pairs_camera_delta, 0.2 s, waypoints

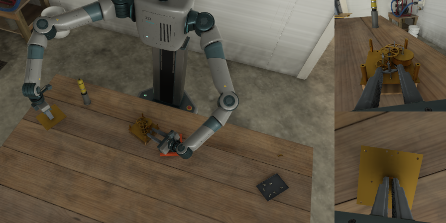R -685 28 1647, 2 53 85, 70 59 -39, 7. L -90 122 1621, -69 -31 65, 63 -71 32, 33. Base. Camera 1468, 2 -57 -82

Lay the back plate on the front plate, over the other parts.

R: position x=+0 y=-1 z=-1 grip=-7 | L: position x=-1 y=+2 z=+1 rotation rx=-0.2 ry=+0.0 rz=+0.0 grip=-10 | base forward=+0 left=+0 turn_left=+0.0
